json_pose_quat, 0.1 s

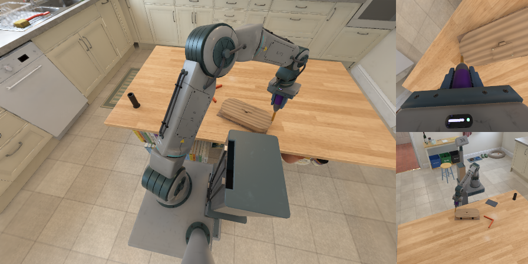R -368 -432 196, -25 1 -97, 76 -61 -20, 34. Base. Head -80 58. Camera -65 82 668, 9 -52 -85, -99 -17 0
{"arm": {"position": [-0.368, -0.432, 0.196], "rotation": [0.060, -0.892, -0.435, 0.108], "gripper": 0.034}, "base": [0.000, 0.000, 0.000], "head": [-1.397, 1.014]}

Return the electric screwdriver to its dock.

{"arm": {"position": [-0.348, -0.439, 0.215], "rotation": [0.055, -0.893, -0.435, 0.105], "gripper": 0.024}, "head": [-1.395, 1.014]}
